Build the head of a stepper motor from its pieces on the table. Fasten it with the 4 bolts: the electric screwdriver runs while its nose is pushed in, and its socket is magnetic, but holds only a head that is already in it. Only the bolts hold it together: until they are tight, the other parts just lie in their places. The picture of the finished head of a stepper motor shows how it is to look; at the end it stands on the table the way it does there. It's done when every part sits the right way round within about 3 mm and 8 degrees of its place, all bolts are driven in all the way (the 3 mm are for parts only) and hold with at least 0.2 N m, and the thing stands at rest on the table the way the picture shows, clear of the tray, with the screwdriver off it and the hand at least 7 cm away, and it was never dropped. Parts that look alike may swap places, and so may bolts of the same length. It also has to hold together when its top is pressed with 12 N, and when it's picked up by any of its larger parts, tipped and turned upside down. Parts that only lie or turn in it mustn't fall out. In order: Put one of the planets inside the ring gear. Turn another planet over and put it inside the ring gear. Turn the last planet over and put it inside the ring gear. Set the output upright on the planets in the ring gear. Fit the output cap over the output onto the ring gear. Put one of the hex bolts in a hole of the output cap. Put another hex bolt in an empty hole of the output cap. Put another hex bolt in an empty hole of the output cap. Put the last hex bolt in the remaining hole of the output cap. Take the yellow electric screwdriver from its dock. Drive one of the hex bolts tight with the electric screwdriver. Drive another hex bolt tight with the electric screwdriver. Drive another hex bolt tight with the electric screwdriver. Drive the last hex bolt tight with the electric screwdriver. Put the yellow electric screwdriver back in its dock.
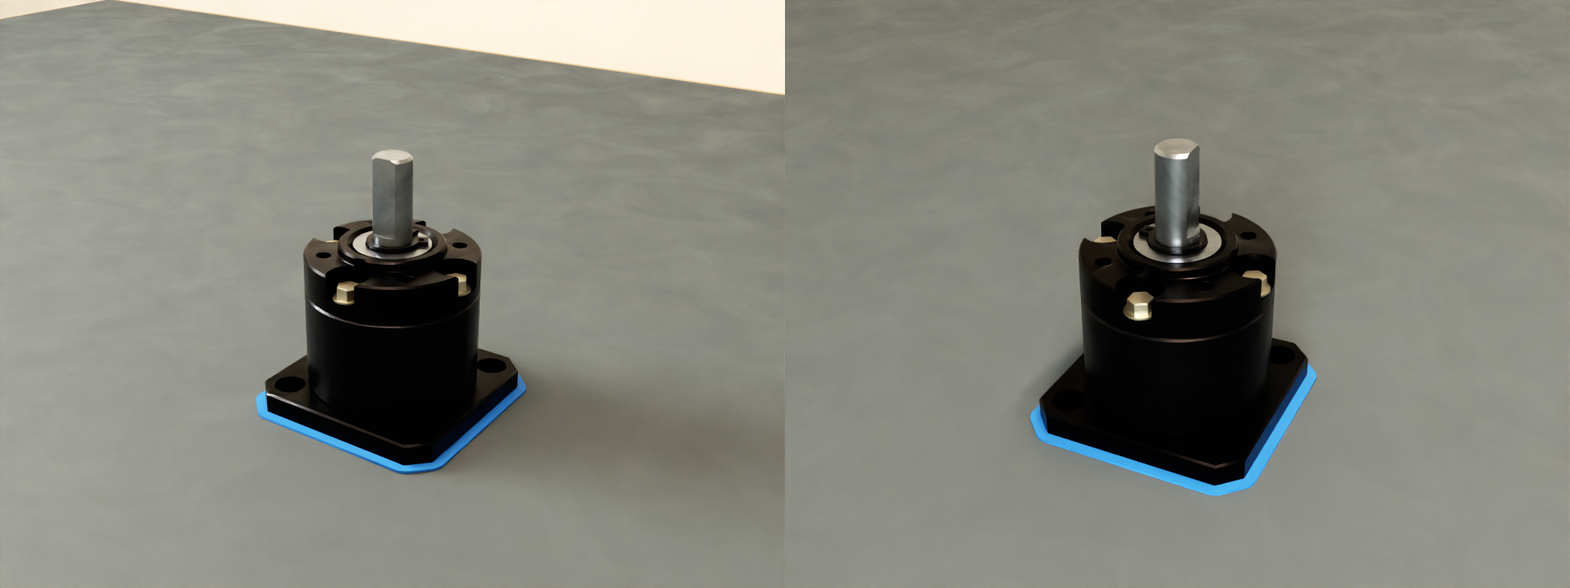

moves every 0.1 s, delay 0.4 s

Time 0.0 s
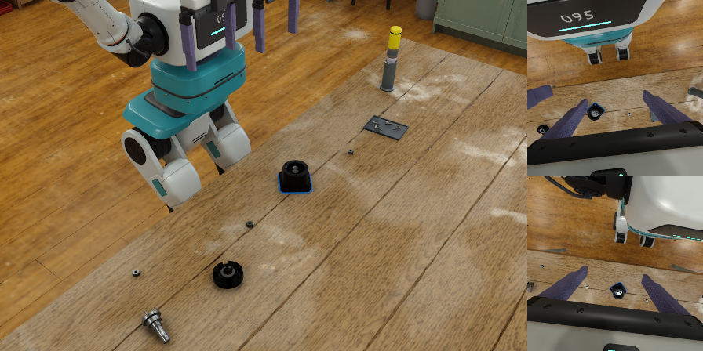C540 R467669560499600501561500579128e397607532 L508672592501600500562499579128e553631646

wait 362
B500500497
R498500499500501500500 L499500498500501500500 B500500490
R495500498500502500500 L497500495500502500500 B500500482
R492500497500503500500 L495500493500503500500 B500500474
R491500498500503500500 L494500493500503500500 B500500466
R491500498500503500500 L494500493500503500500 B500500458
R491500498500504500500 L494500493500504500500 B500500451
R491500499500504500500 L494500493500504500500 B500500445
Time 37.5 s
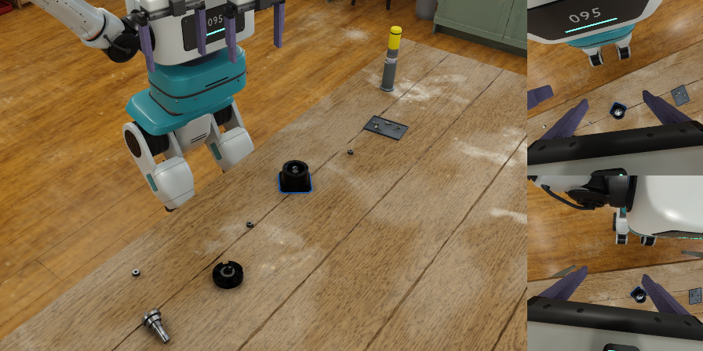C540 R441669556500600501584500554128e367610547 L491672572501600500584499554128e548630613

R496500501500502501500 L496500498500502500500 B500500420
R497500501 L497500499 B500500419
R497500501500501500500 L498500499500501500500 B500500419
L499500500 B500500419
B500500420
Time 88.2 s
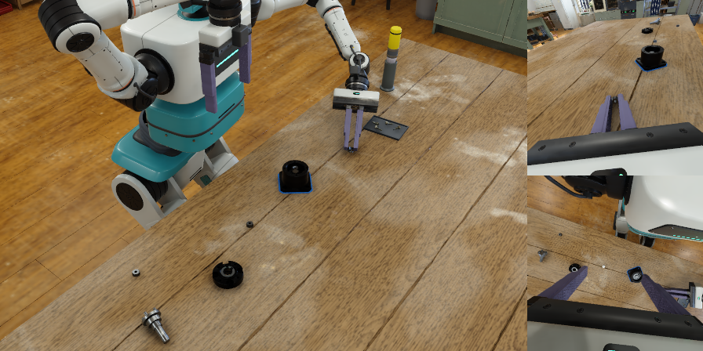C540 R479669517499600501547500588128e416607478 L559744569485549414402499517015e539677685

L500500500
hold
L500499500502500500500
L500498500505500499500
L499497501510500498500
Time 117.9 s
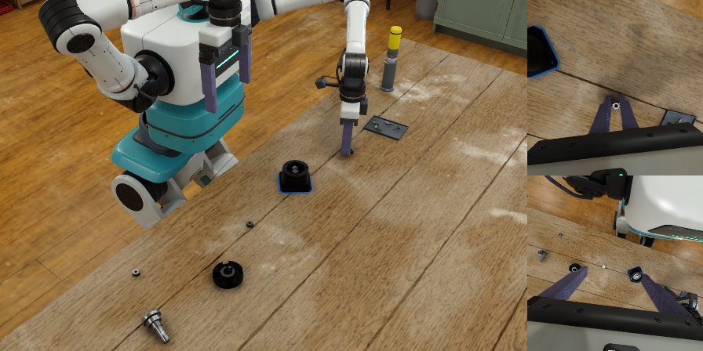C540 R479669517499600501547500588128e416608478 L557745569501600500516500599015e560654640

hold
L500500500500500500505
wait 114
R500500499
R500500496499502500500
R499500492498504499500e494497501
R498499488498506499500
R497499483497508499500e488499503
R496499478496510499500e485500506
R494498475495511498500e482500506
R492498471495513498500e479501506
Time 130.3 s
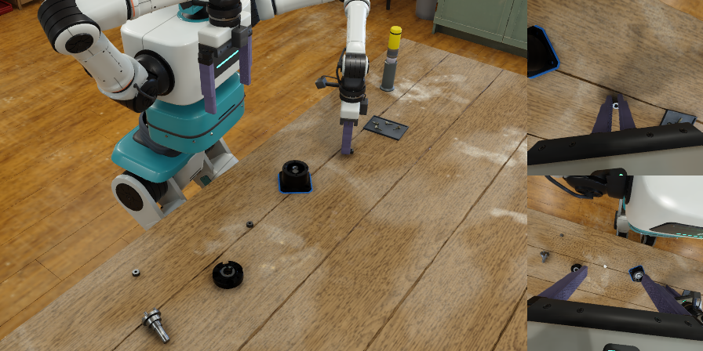C540 R479669515500600499551501586128e413607478 L557745569501600500516500599013e560653640

R489498468494515497500e477503506
R486498466494517497500e475504507
R483498464495519497500e474505508
R480498463495519497500e473508508
R476499463496520497500e472510508
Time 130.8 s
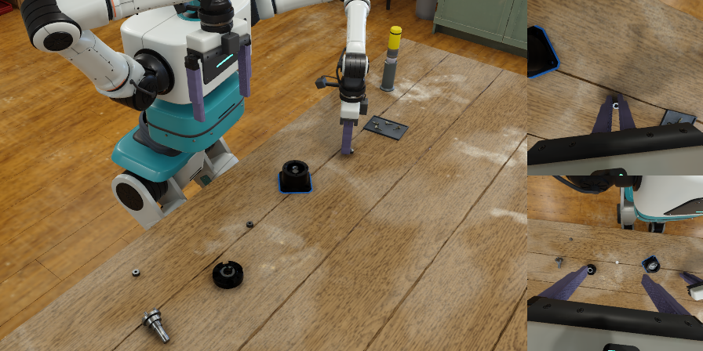C540 R475668501502600491568505573128e403608481 L557745569501600500516500599013e560654640

R473501464497521497500e471512508
R470504466497521497500e471515507
R468507468498521497500e471518507
R467509470499521497500e472520507
R467512473500520497500
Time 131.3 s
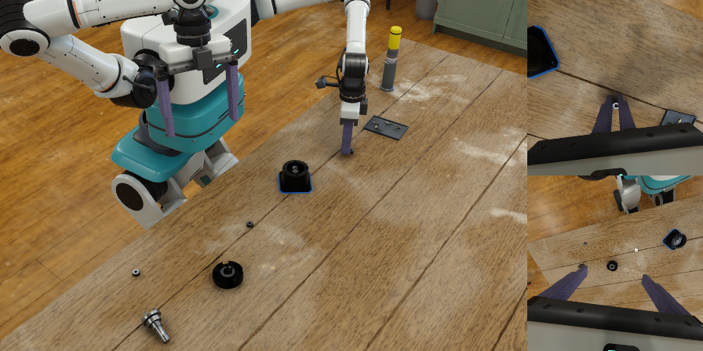C540 R464668481503598483590505543128e387614485 L557745569501600500516500599013e560653640

R468516477501519498500e476523504
R469519480502518498500
R472521484503517498500e480525503
R474524487503516499500e483527500
R477525490504514499500e486527499
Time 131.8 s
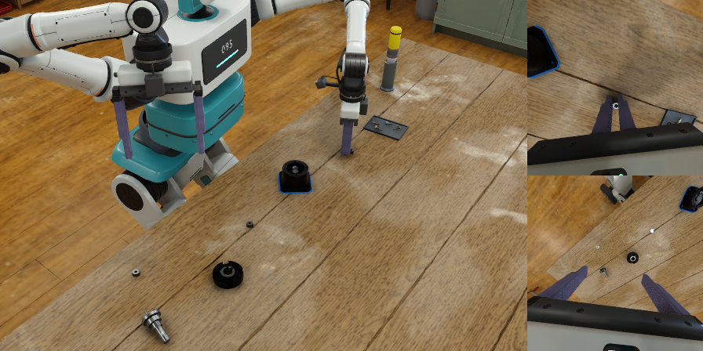C540 R447673465503598482600498505128e372626487 L557745569501600500516500599013e560654640

R481526493504512499500e488527498
R485526495504511500500e491527497
R488525497504510500500e494526496
R491524498504508500500e495525496
R493523500504507500500e497522495
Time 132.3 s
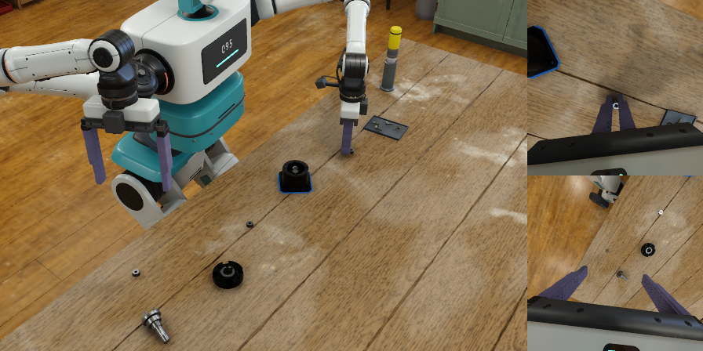C540 R433686458503599488597495475128e362642488 L557745569501600500516500599013e560653640

R495521501503506501500e498521495
R497518501503505501500e500518495
R499516502503504501500e500517495
R500514501502503500500e501514496
R500512501502502500500e500512497
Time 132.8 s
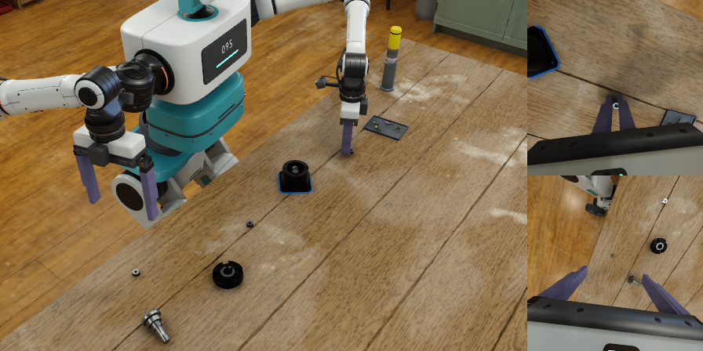C540 R427699457502600496591496459128e360655486 L557745569501600500516500599013e560653640

R500509501
R500507502501501501500e501506498
R500504501 Le499499499
R501501500
hold
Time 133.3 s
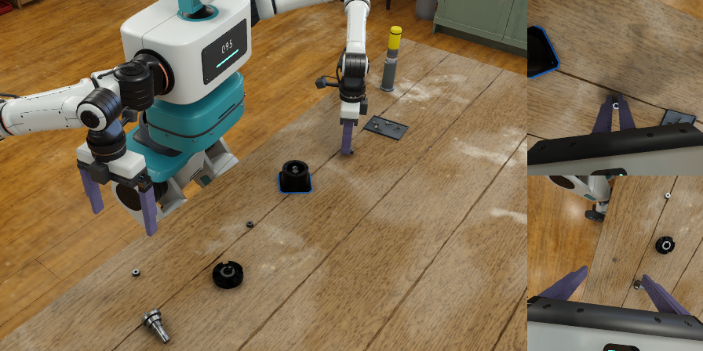C540 R427707457501600500589499454128e360662484 L557745569501600500516500599013e560653640

hold
hold
hold
hold
hold
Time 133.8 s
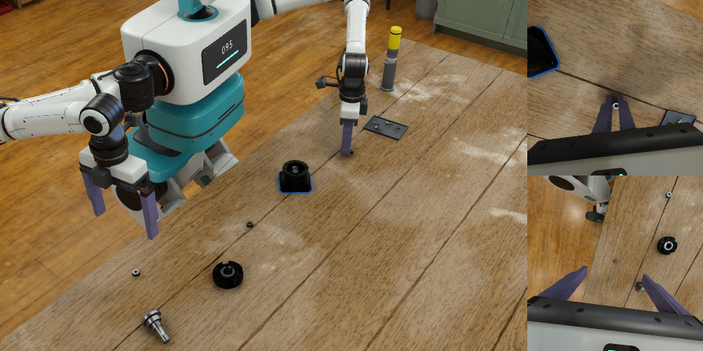C540 R427709458500600501588500453128e360663483 L557745569501600500516500599013e560653639

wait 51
L500496500
L500488500500499500500
L498479498
L493472495501498500500
L487469490501497500500
L481471484500497500500
L475475479500497500500
L470480473500496500500e496484470
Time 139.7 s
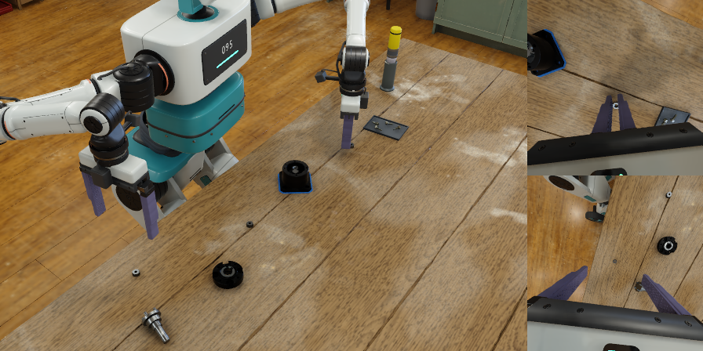C540 R427709458500600501588500453128e360663483 L556737568501600500514500599013e559649640

Re500503500 L467485470500495501500
L465488469500495501500e493488463
R500500500e500503500 L464492470500496500500
L466495469499496500500e491490462
Re500504499 L468500472499497501500
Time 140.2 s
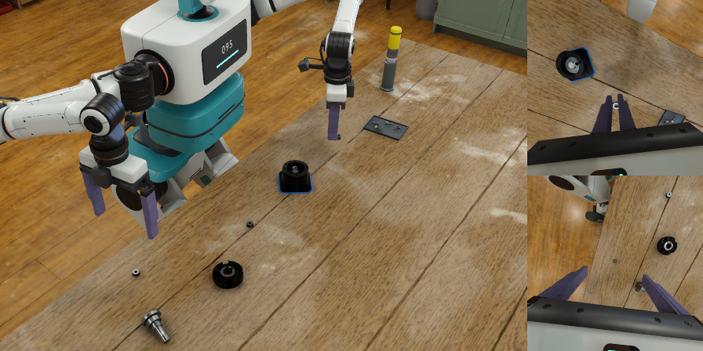C540 R427709458500600501588500453128e360663483 L541724555502600501507499600013e556641627

L472502475499497500500
L476510482500498500500
L485513487500498500500e496502480
Re499500501 L493517493
L497515497e501505495
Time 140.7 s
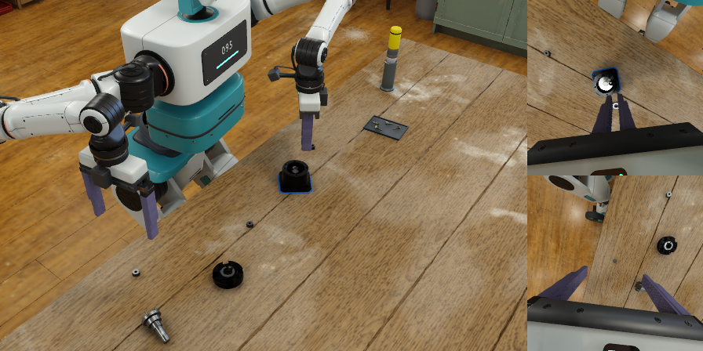C540 R427709458500600501588500453128e360663483 L523722540501600501500499600013e551638607

Re500504499 L499510500
L500503500499500500500
hold
hold
hold
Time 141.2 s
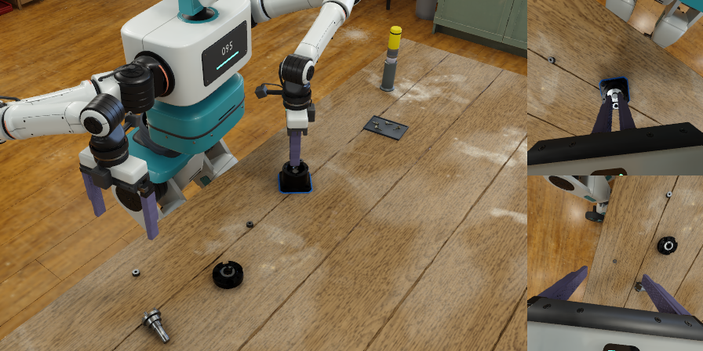C540 R427709458500600501588500453128e360662483 L519729536501600501498499600013e549641600

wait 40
L500503500
L501508500
L502510500
L502510500
L502507499
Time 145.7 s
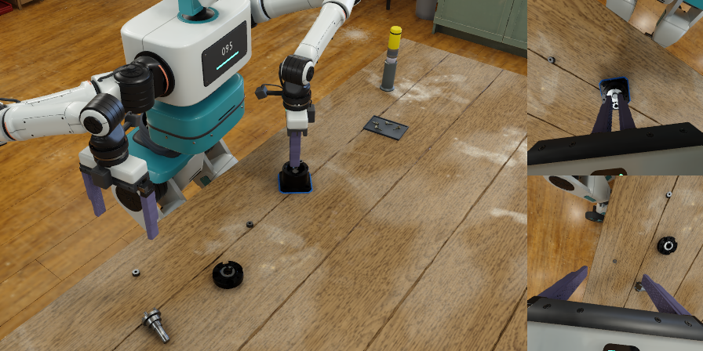C540 R427709458500600501588500453128e360663483 L519730536501600500498500600013e550641600

L502504500
L502503500
L502503501
hold
hold
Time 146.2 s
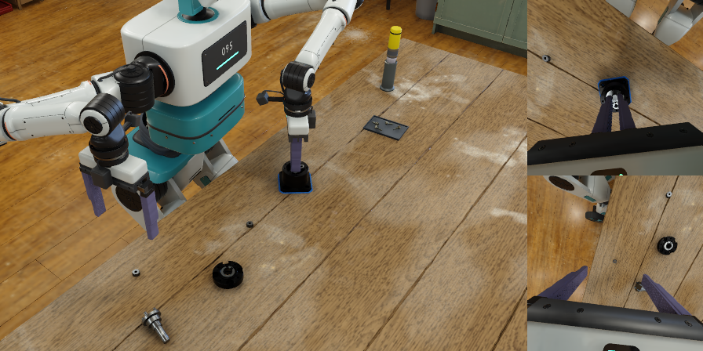C540 R427709458500600501588500453128e360663483 L520734536501600500498500600013e550644600

hold
hold
hold
hold
hold
hold
L502500500
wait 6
L502501500
L502503500
R500500500e500505499 L502505500
L502504500
hold
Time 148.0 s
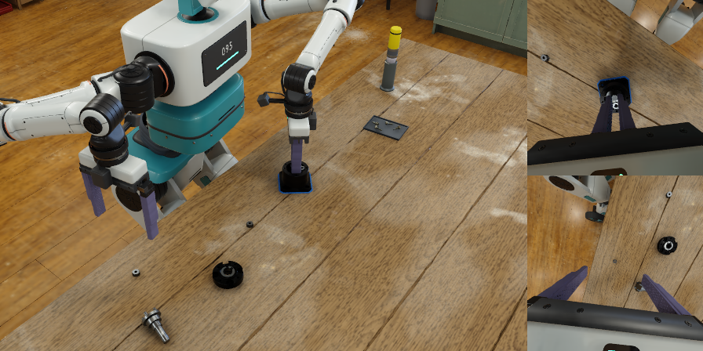C540 R427709458500600501588500453128e360663483 L520735536501600500498500600013e551644600

hold
hold
hold
hold
hold
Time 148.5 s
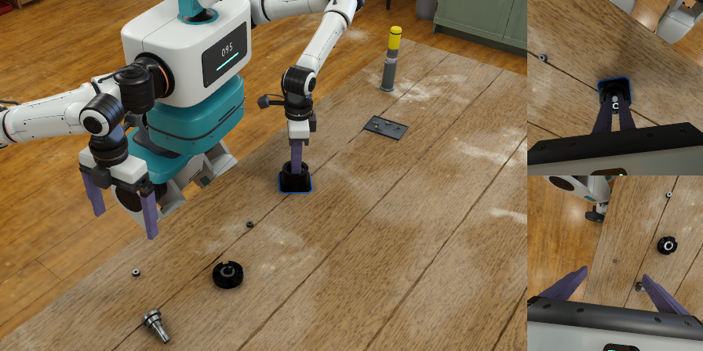C540 R427709458500600501588500453128e361665483 L520736536501600500498500600013e551645600

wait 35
L501500500
L500500500500499500515
L499500500500499500503
L499499500
L499496501
L499492501500500500504
L500486501
L500485501500500500522
L500484500
L500483500501500500520
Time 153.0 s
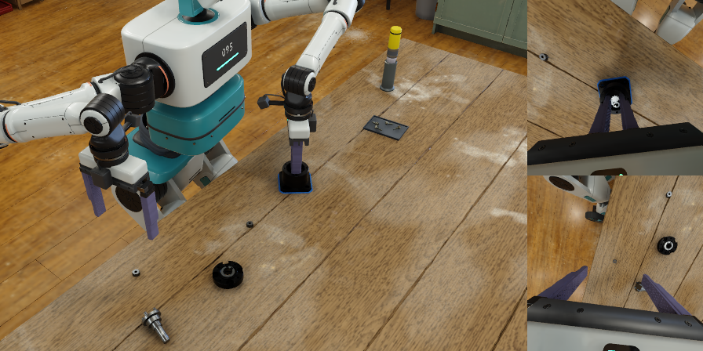C540 R427709458500600501588500453128e361665483 L520736536501600500497500600016e550645600

L500486500
L500491500500500500500
L500495500
hold
hold
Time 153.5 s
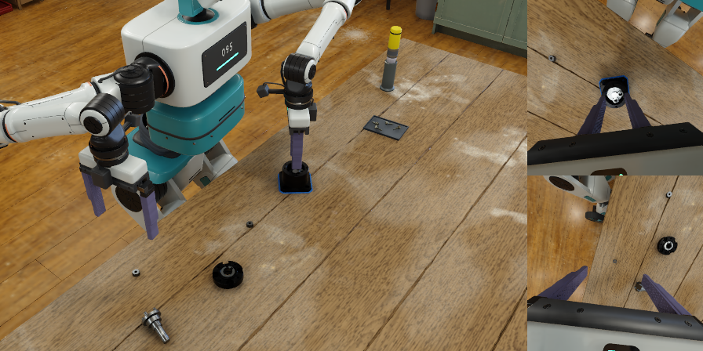C540 R427709458500600501588500453128e361665483 L520727536501600501497499600044e550641602

hold
hold
hold
hold
hold
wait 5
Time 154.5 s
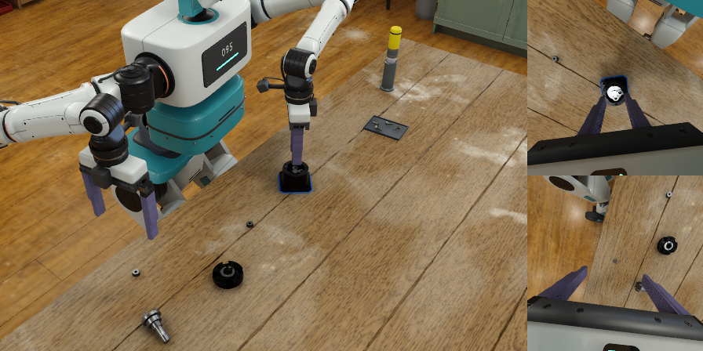C540 R427709458500600501588500453128e361665483 L520725536501600501497499600044e550640602

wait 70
R500503500500503500493
R500509500500508500500e498491505
R500514500500514501478e497482508
R499519500500520502500e499478508
R499522500500526503478
R500522500500531503500
R500523500500533503481
R500523500499534503500
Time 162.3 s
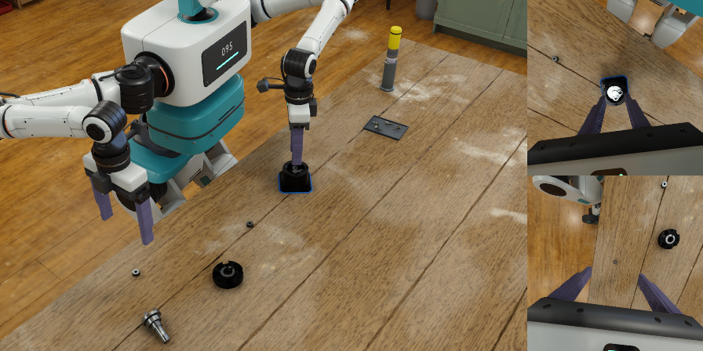C540 R427715458499600501577502436106e360658485 L519725537501600501497499600044e550641602

R500522501498534504482
R500522501498534504500
R499522500498532504500
R499521501498528503500e505502493
R500520501498523503500
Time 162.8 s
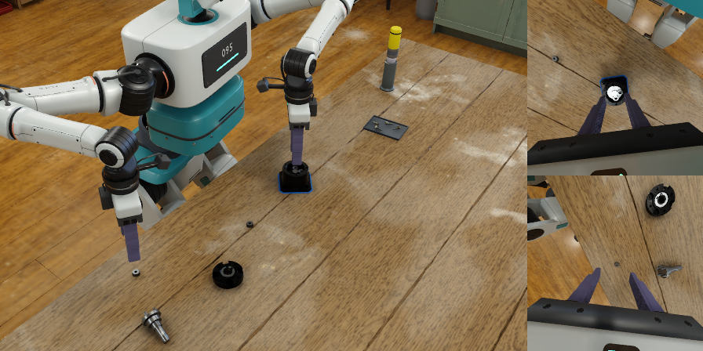C540 R427728458493600503524504403050e363654483 L520725536501600500497500600044e550641602

R500518500498519502500
R500516499498514501500
R499512500
R500508500
R500504501500500500500
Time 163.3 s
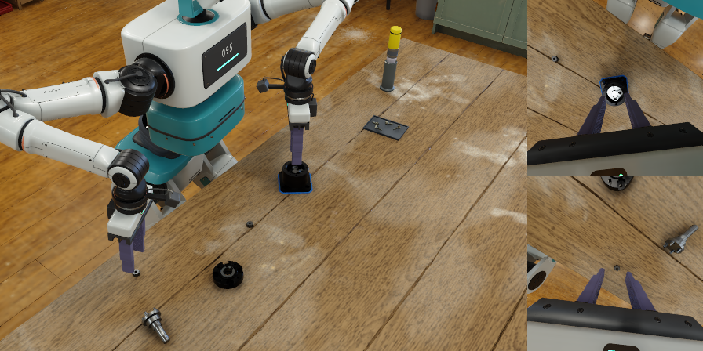C540 R427739458489599504474501403050e366654478 L519725536501600501497499600044e550641602

hold
hold
hold
hold
hold
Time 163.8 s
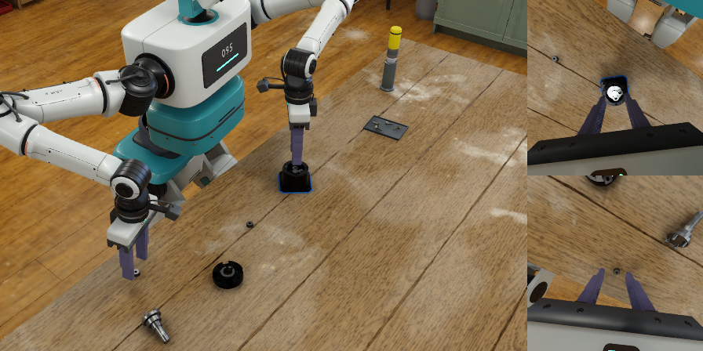C540 R427743459488599504469500405050e367654477 L520725536501600501497500600044e550641602

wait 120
R500500500500498500497
R501500500499494501507
R501499500499488502490
R502499500499481503494
R502500500499476505487
R501501499498472506500
R501502499499471506484
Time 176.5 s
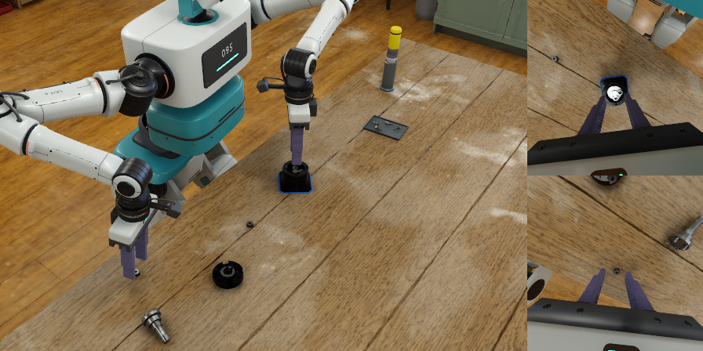C540 R427743459487599502478499402047e367654476 L520725536501600501497499600044e550641602

R500502499500474507500
R500503498500479506500e507508491
R500503499500483505500
R500502499500487504500
R499503499500492503500
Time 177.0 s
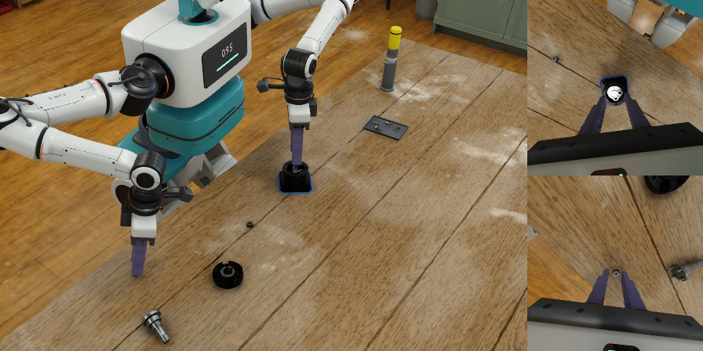C540 R427743458478597491528498404030e372656471 L520725536501600501497499600044e550641602

R499505500500497501500
R500506500500499500500
R500505500500500500480
hold
hold
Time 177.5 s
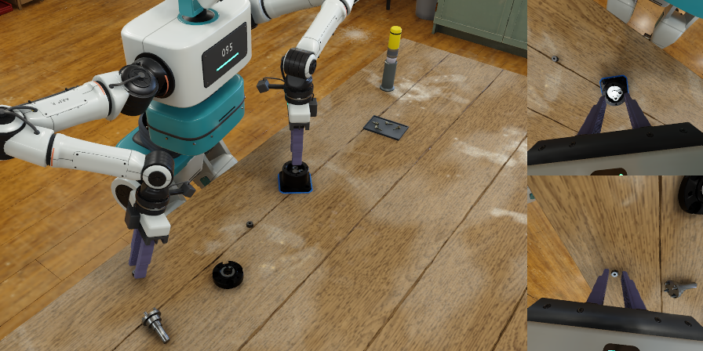C540 R427745458474595486548500412030e374658468 L520725536501600501497499600044e550641602

hold
R501499500501500499500
R502496499502500496494
R504492498504500493500
R507491497507500488500
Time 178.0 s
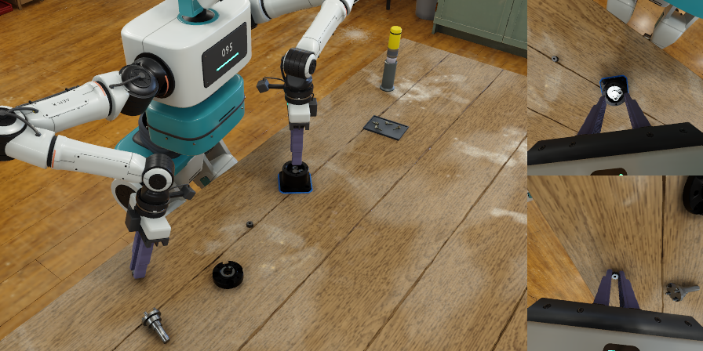C540 R427747458474595486548500412016e375658468 L519725536501600501497499600044e550640602

R510492496509500482500
R512493495511500477500
R513493495513500474500e477502530
R515495493515500472500
R516498493515500471500
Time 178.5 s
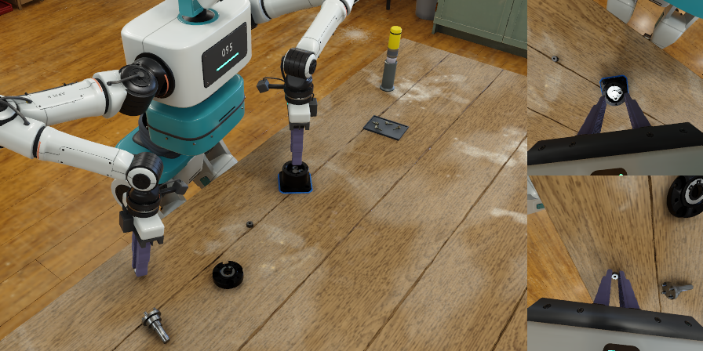C540 R430743456492600496548500412015e367653477 L520725536501600501497499600044e550641602

R516499492515500471500e492525508
R516500492515500471500 Le498500500
R515501493514500472500e500531494
R514503494513500474500
R513505495511500478500
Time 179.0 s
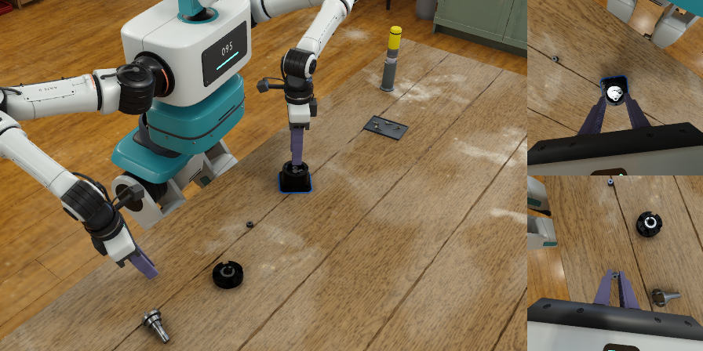C540 R438741453543588523547499412016e358660487 L519725536501600500497500600044e550641602

R510506495508500483500
R506507497506500488500
R504508498504500493514
R502505499502500497500
hold
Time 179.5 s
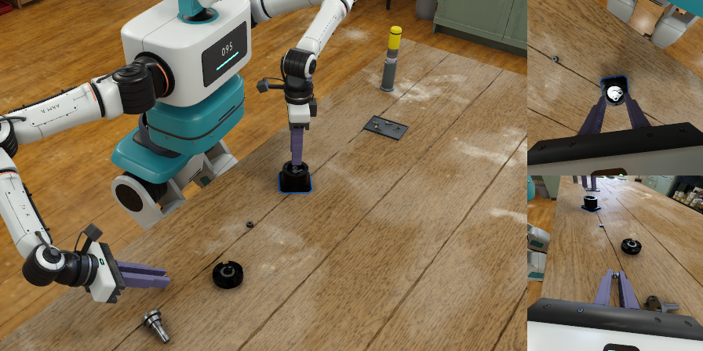C540 R446743449575553539547498412016e361674482 L519725536501600500497500600044e549640602

hold
hold
hold
hold
R499498500498500503500
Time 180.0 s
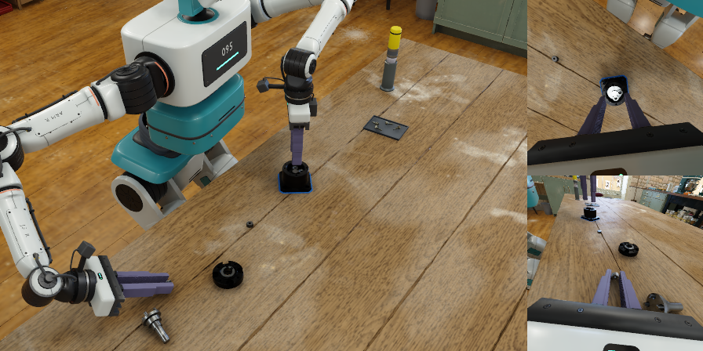C540 R447745449579546541547499412030e363677479 L520725536501600500497500600044e549640602

R499497499496500507500
R500497500494500512500
R500498500492500516500
R500498500489500521500
R500499501487500525500e500478500
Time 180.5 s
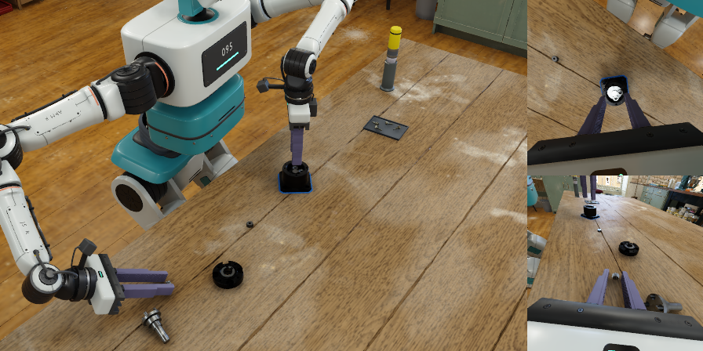C540 R446744449576551540547498412030e362675480 L519725536501600501497499600044e549640602

R500500501486499527500 Le499502501
R500500499485500529500e513480486
R499501500484500532500
R500500501483500533500
R500501499482500532500
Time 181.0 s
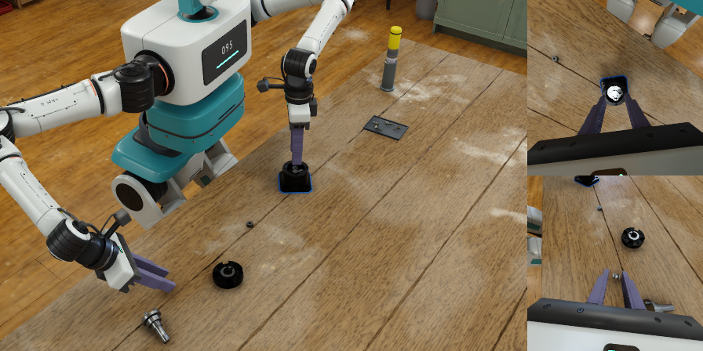C540 R446743449548584525548499412030e362665481 L519725536501600501497500600044e550639602

R499501497482500532500
R499501497483501531500
R499501498485501528500
R499500499489500520500
R499500500493500513500
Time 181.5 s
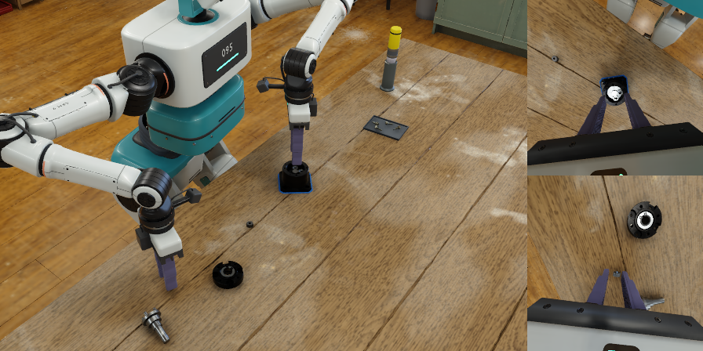C540 R446744449489599494549500413030e381664462 L520725536501600501497499600044e549640602

R499501501495500510500e525509492
R500502501496500510500e526499492
R501500500495500510500e529490492
R500502501493500513500e537484492
R499502500492500515500e544483494
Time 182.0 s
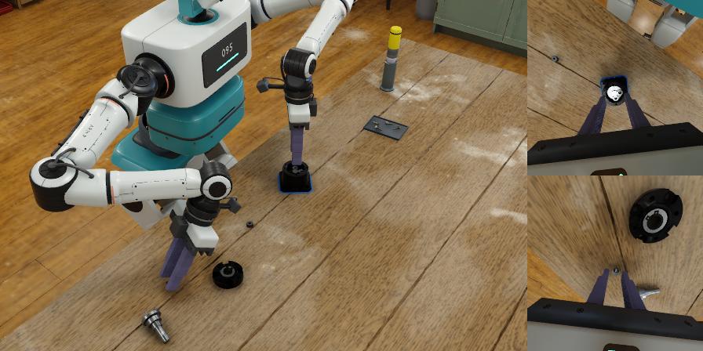C540 R445744448456587476548501412030e403677452 L519725536501600501497500600044e549641602

R499503499494500512500e536488497 Le500500500
R499503499496500507500
R499500500498500504500e510499500
Le499499501
Re501498500
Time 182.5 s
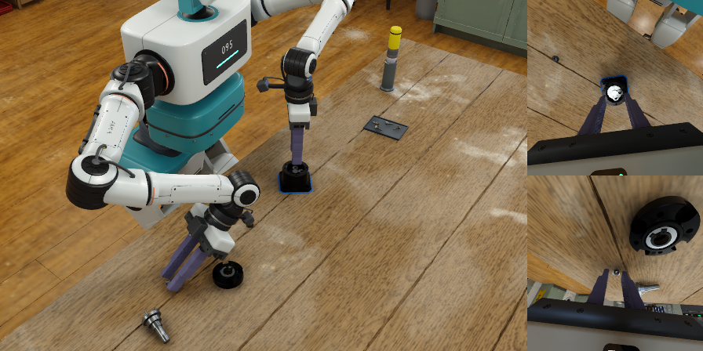C540 R445745448437571467548501412030e423670448 L520725536501600501497500600044e550639602

Le499502501
Re500497500
R500501500
hold
hold
